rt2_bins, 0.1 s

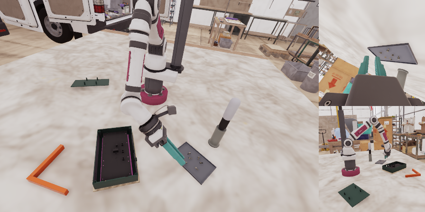R 409 204 830, 13 75 -65, -92 -15 -36, 14. Camera 697 155 1258, -78 -12 -62, -23 97 10

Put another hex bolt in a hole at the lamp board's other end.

0 124 136 125 136 141 110 210
